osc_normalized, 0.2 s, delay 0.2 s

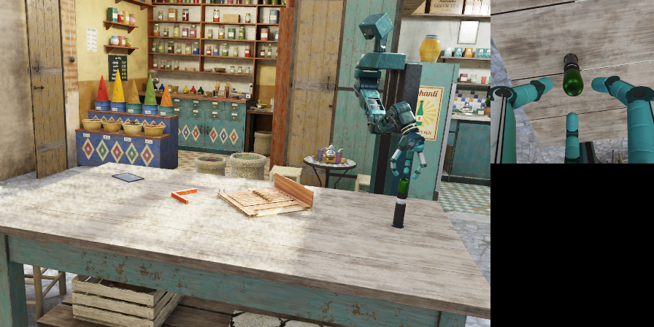R 168 610 221, 4 0 -100, 46 -89 2, 60, tips 0 -38 153, 33 19 152, -33 19 152. Base. Camera 1077 2058 605, -18 -96 -23, -98 17 5

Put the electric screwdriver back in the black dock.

[0.000, -0.005, 0.000, 0.000, 0.000, 0.000, 0.19, 0.000, 0.000, 0.000, 0.000, 0.000, 0.000, 0.000, 0.000, 0.000, 0.000, 0.000, 0.000]
